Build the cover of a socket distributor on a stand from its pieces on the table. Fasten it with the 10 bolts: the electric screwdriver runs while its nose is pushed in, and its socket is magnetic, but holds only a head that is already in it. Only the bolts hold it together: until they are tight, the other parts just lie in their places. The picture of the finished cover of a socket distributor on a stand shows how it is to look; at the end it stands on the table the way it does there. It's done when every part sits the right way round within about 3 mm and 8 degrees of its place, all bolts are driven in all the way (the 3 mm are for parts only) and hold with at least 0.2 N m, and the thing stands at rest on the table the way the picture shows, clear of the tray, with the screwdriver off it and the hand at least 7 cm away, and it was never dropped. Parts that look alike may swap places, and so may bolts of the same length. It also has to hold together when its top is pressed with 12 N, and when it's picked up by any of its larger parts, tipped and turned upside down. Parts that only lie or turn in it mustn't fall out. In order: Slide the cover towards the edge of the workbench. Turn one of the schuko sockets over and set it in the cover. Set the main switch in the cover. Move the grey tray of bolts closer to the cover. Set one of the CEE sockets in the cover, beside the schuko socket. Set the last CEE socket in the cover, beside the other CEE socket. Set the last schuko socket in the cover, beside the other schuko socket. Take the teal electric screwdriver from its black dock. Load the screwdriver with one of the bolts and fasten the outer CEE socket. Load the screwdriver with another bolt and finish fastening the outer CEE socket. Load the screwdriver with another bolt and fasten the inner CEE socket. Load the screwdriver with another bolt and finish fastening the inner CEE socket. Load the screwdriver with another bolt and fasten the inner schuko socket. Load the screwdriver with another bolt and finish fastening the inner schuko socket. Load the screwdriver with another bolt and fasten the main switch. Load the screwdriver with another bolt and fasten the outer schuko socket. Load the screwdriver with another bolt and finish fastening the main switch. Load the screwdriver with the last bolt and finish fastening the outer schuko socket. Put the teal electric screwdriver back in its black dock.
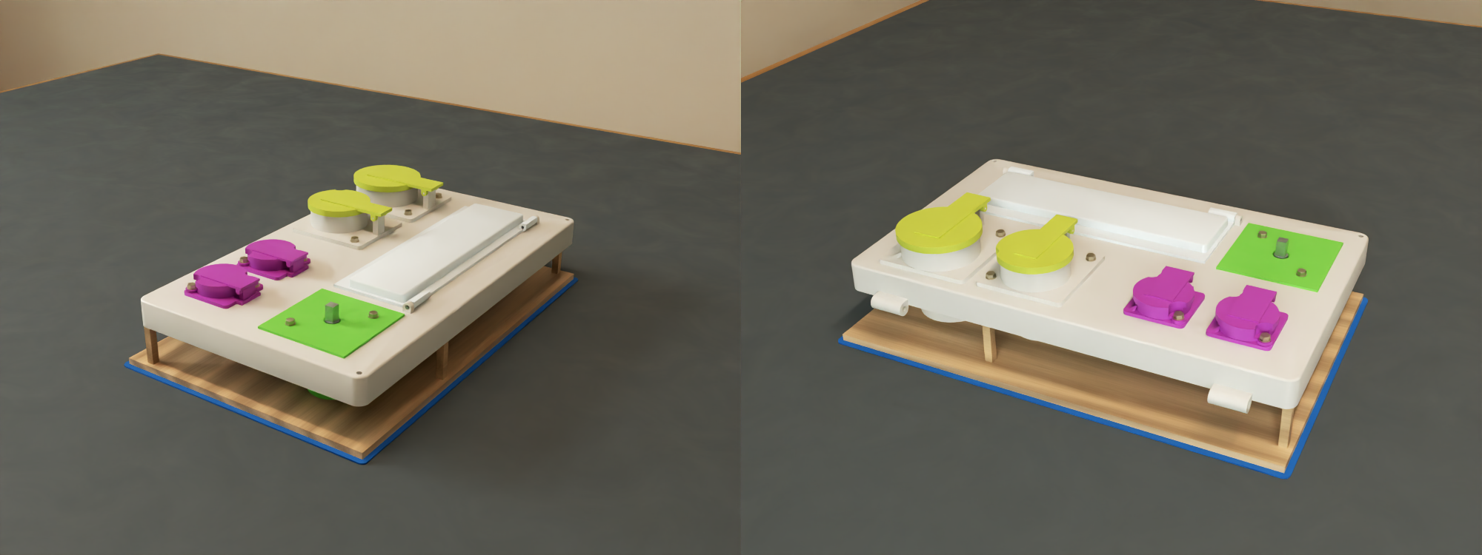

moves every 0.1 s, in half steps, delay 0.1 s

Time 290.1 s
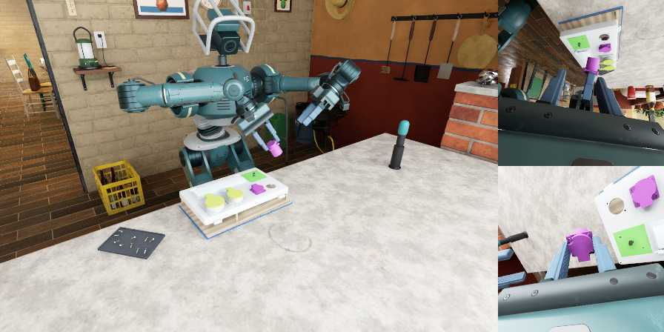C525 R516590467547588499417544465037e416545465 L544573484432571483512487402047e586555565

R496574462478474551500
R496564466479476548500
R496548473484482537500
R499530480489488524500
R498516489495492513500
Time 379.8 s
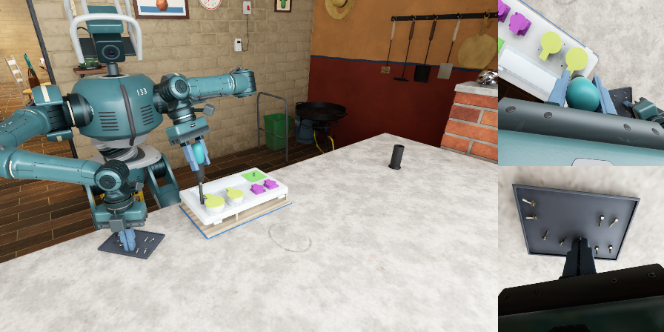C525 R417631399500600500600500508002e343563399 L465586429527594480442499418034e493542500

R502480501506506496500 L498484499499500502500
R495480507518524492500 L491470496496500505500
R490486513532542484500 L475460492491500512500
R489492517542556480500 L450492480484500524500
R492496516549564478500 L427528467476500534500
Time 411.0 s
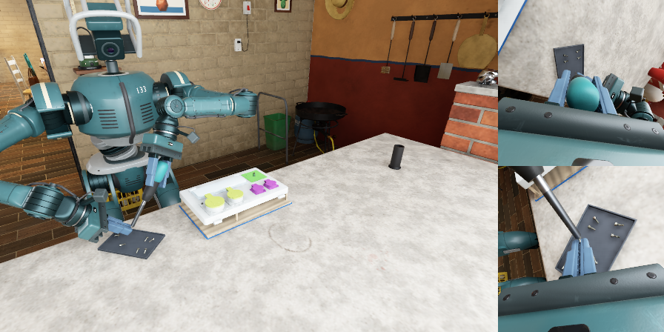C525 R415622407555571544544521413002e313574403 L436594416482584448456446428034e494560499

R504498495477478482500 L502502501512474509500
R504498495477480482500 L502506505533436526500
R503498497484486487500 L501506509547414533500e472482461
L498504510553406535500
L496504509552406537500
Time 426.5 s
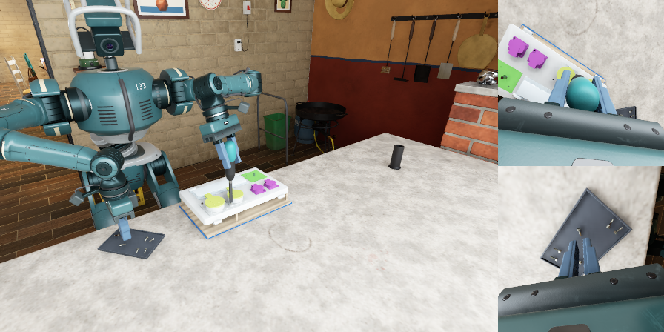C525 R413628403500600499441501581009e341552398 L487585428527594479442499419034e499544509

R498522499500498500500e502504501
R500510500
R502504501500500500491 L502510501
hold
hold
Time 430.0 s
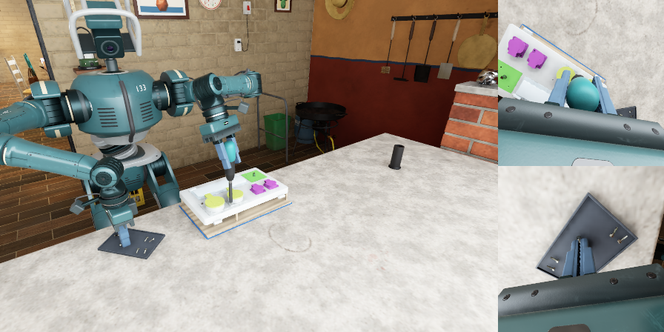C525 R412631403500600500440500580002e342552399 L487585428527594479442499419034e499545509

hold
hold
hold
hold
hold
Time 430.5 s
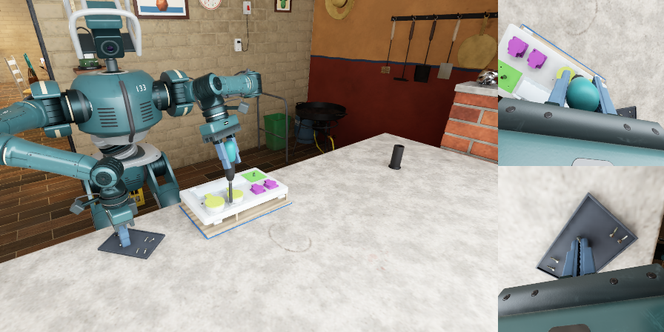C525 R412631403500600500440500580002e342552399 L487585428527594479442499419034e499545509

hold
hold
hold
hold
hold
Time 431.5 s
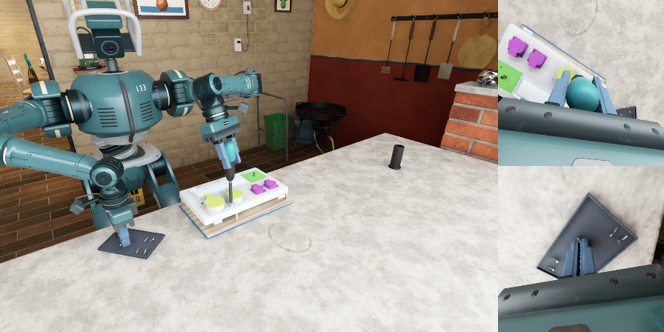C525 R412631403500600500440500580002e342552399 L487585428527594479442499419034e499545509

hold
hold
hold
hold
hold
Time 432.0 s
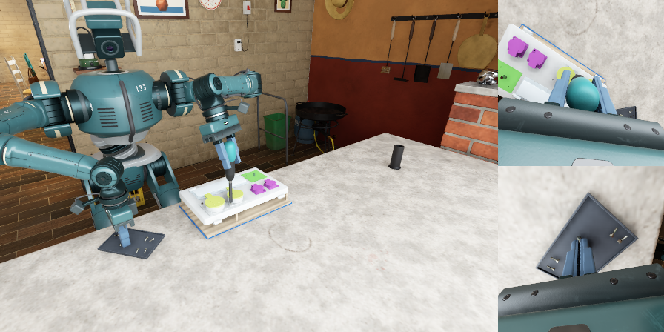C525 R412631403500600500440500580002e342552399 L487585428527594479442499419034e499545509

hold
L502508501
L503500499
L503498499
hold
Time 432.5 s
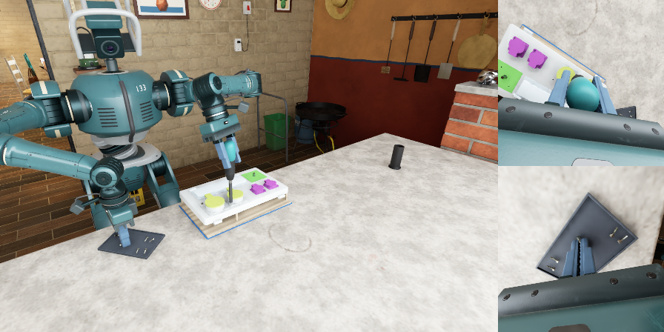C525 R412631403500600500440500580002e342552399 L487584428527594480442499419034e499545508

L502504501
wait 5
L502506501
L502508501
hold
L502508501
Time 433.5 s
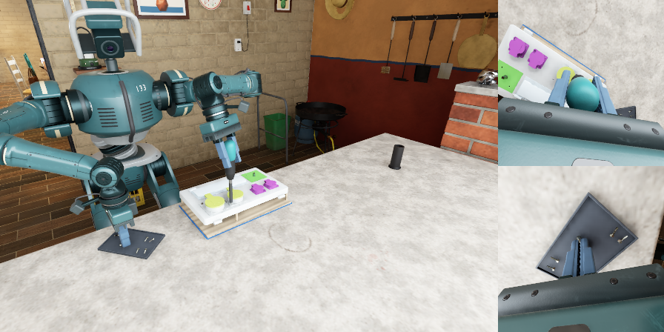C525 R412631403500600500440500580002e342552399 L487584428527594479442499419034e499545509

L502510501
hold
L502510501
hold
hold
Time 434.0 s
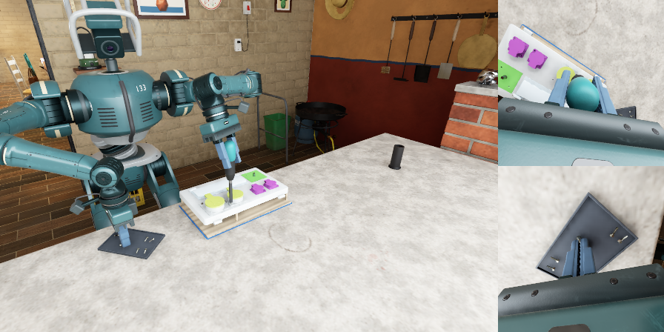C525 R412631403500600500440500580002e342552399 L487585428527594479442499419034e499545509

hold
hold
hold
hold
hold
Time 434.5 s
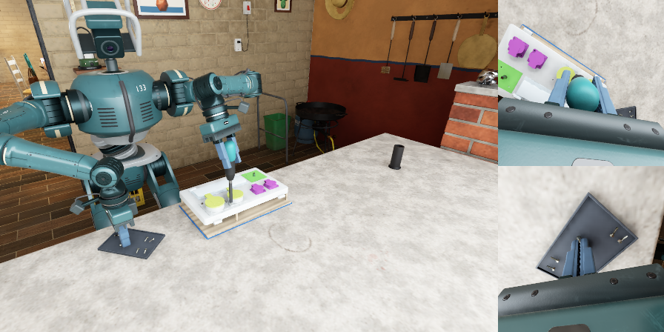C525 R412631403500600500440500580002e342552399 L487585428527594479442499419034e499545509

L502510501
hold
hold
hold
hold
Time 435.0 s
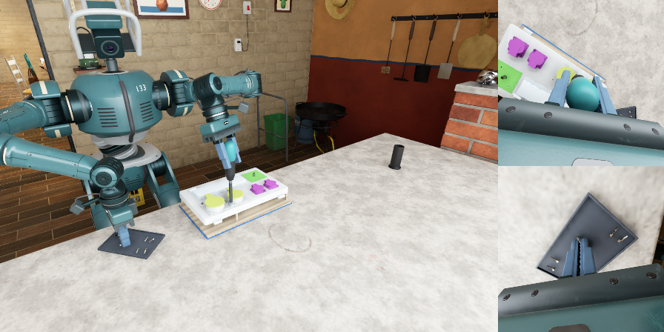C525 R412631403500600500440500580002e342552399 L487585428527594479442499419034e499545509

L503510499
hold
L502510501
hold
hold
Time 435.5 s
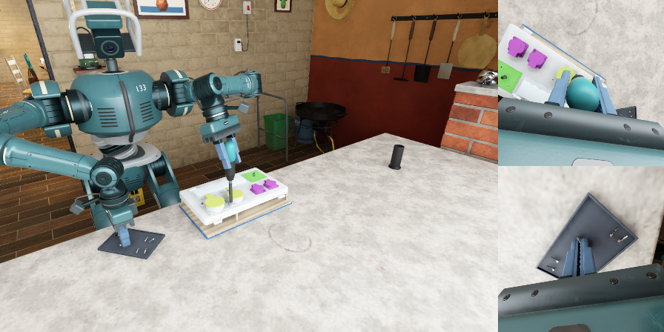C525 R412631403500600500440500580002e342552399 L487585428527594479442499419034e499545509

hold
hold
hold
hold
hold
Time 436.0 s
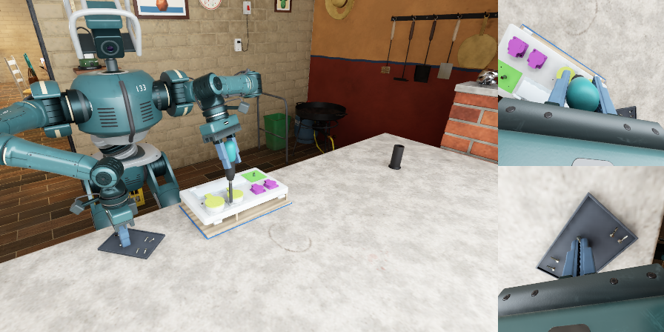C525 R412631403500600500440500580002e342552399 L487585428527594479442499419034e499545509

hold
hold
hold
hold
hold
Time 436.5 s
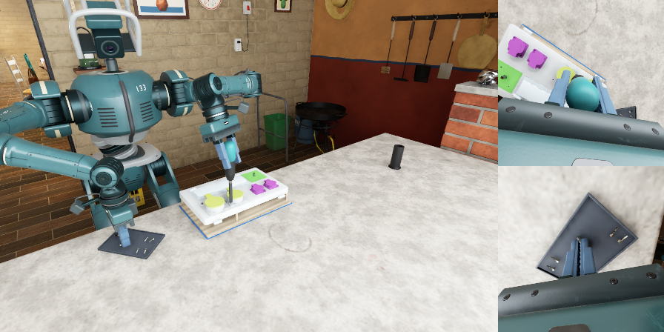C525 R412631403500600500440500580002e342552399 L487585428527594479442499419034e499545509

hold
hold
hold
hold
hold
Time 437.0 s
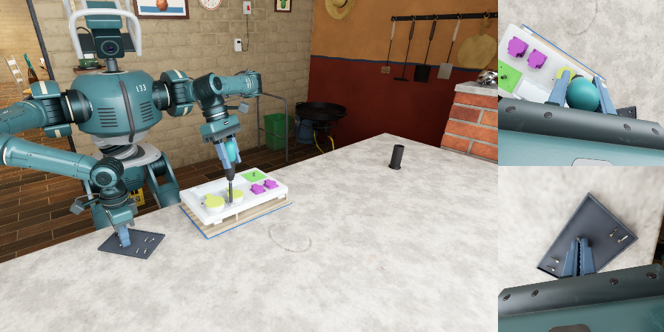C525 R412631403500600500440500580002e342552399 L487585428527594479442499419034e499545509

hold
hold
hold
hold
hold
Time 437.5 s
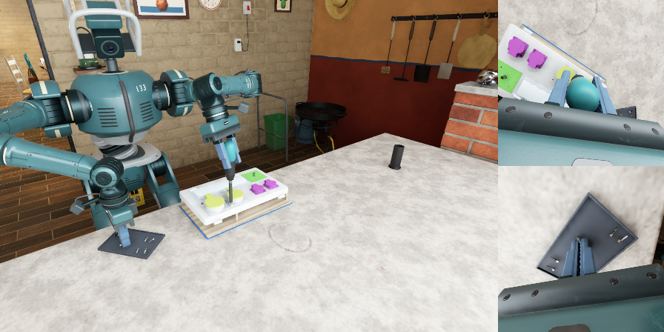C525 R412631403500600500440500580002e342552399 L487585428527594479442499419034e499545509

hold
hold
hold
hold
hold
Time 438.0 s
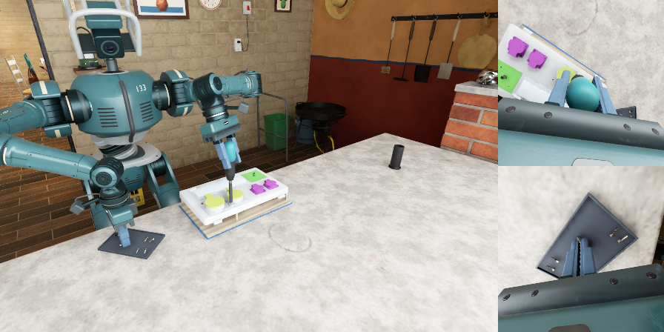C525 R412631403500600500440500580002e342552399 L487585428527594479442499419034e499545509

hold
hold
hold
hold
hold
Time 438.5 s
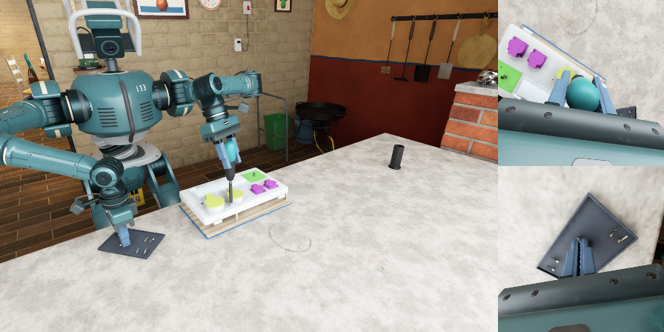C525 R412631403500600500440500580002e342552399 L487585428527594479442499419034e499545509

hold
hold
hold
L502506501
L503500499
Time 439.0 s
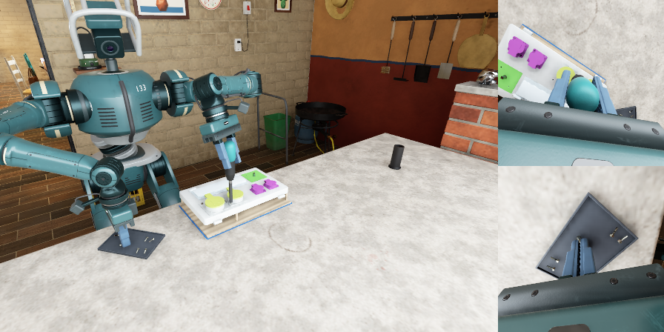C525 R412631403500600500440500580002e342552399 L487585428527594479442499419034e499545509

L503498499
hold
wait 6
L502504501
L502508501
hold
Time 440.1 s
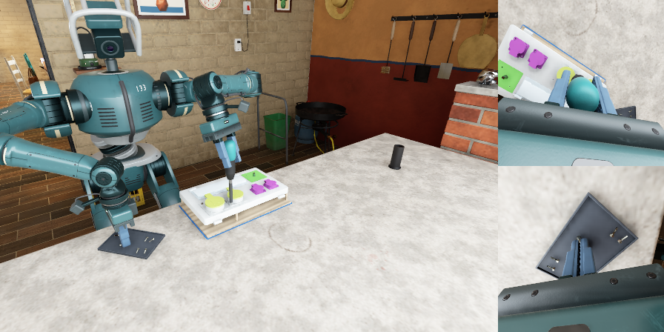C525 R412631403500600500440500580002e342552399 L487584428527594479442499419034e499545509

hold
L502508501
hold
hold
L503508499
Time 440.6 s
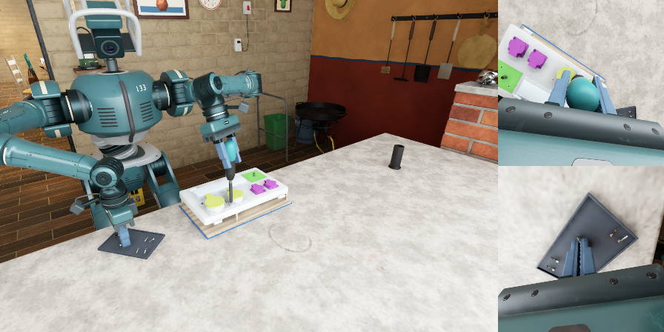C525 R412631403500600500440500580002e342552399 L487585428527594479442499419034e499545509

hold
hold
L502508501
hold
Le501516496
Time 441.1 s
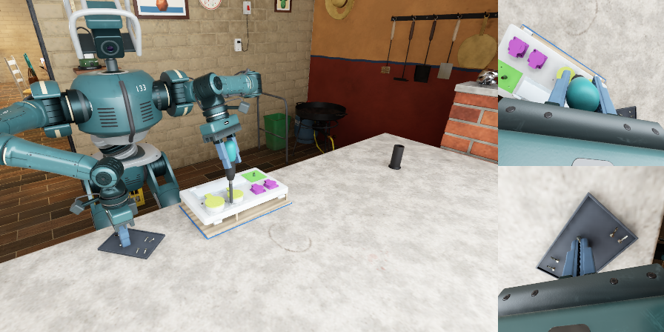C525 R412631403500600500440500580002e342552399 L488585428527594479442499419034e499545509

L500508500
hold
hold
hold
hold
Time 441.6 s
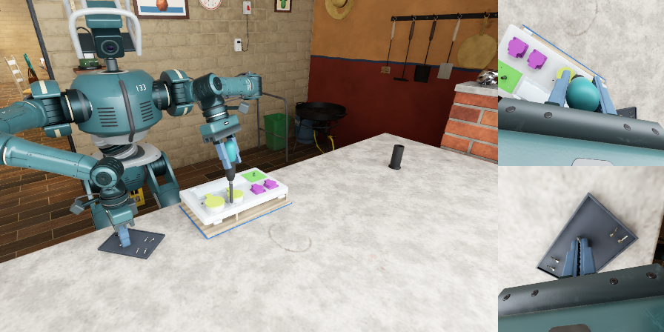C525 R412631403500600500440500580002e342552399 L487585428527594479442499419034e499547508

L502510501
hold
hold
hold
hold
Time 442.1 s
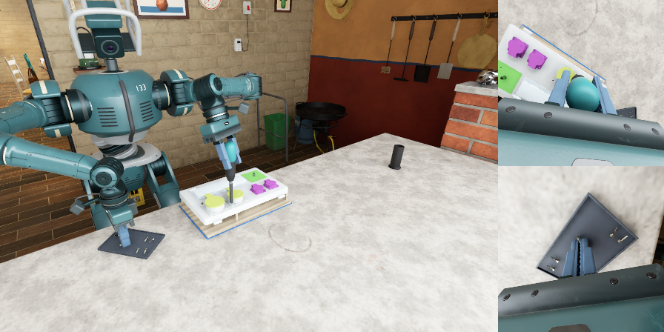C525 R412631403500600500440500580002e342552399 L488585428527594479442499419034e499547508

L500510500
hold
hold
hold
hold
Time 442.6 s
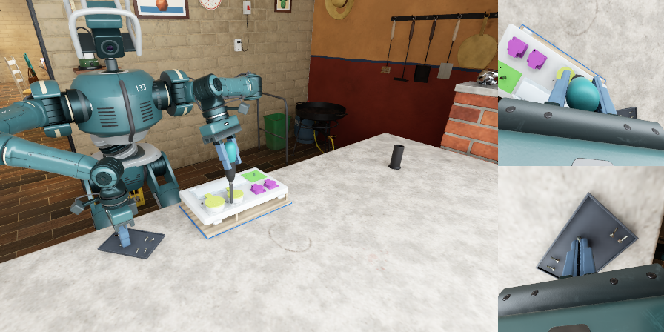C525 R412631403500600500440500580002e342552399 L487586428527594479442499419034e499547508

hold
hold
L502510501
hold
hold
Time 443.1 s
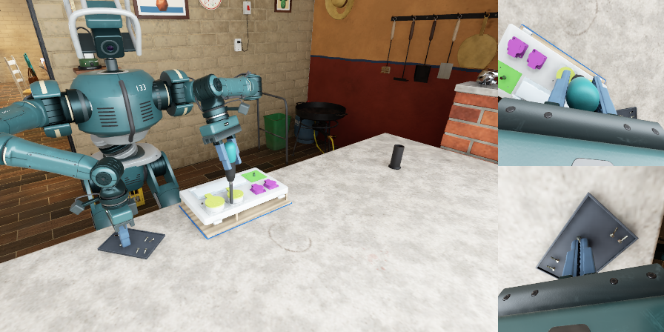C525 R412631403500600500440500580002e342552399 L488586428527594479442499419034e499547508

hold
hold
L500510500
hold
hold
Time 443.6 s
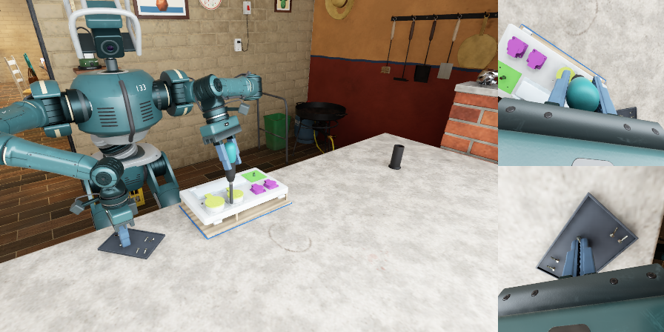C525 R412631403500600500440500580002e342552399 L487586428527594479442499419034e499547508

hold
hold
hold
L500510500
hold
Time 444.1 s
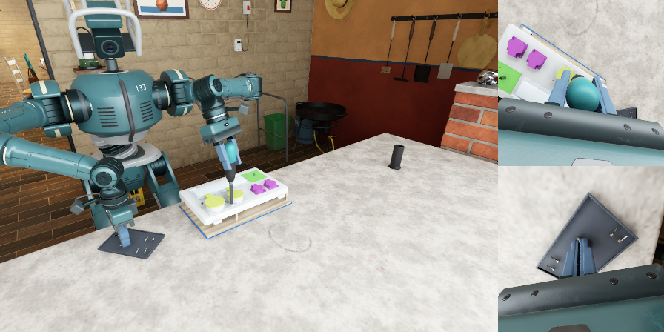C525 R412631403500600500440500580002e342552399 L487586428527594479442499419034e499547508

hold
hold
hold
hold
L502510501
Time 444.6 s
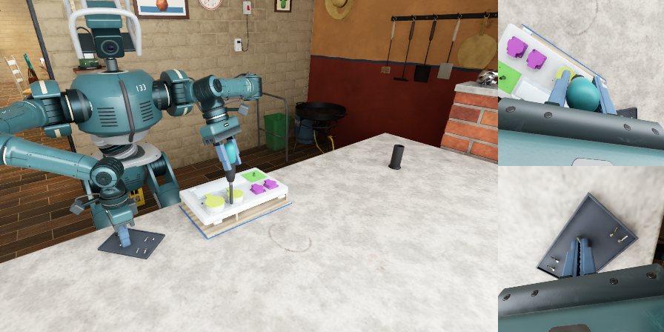C525 R412631403500600500440500580002e342552399 L487586428527594479442499419034e499547508

hold
hold
hold
hold
hold
hold
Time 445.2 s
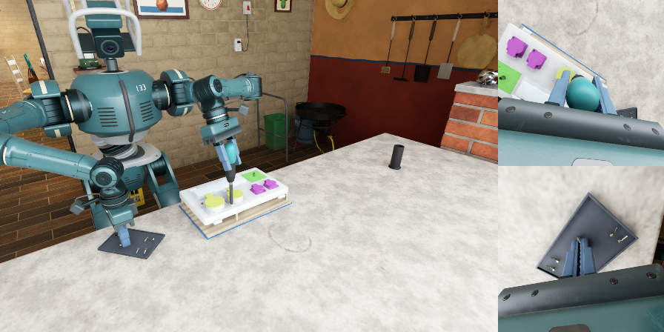C525 R412631403500600500440500580002e342552399 L488586428527594479442499419034e499548508

hold
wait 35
R501498498 L500504500
R501486498501496498500 L500488500
R502478501502484494500 L494470500501500503500
R501482503505460491500 L477450498496500505500
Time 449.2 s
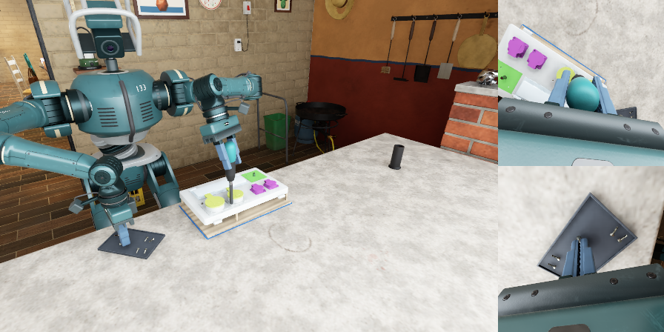C525 R413629403502600500436501577002e340551399 L487584428526594480442499418034e499546508

R501490503510436487500 L450446489490500513500
R499498504514420482500 L417474476483500521500
R499500504513410477500 L395500468478500528500
R500498504509408471500 L388516469478500530500
R500496504506410468500 L389528472480500531500
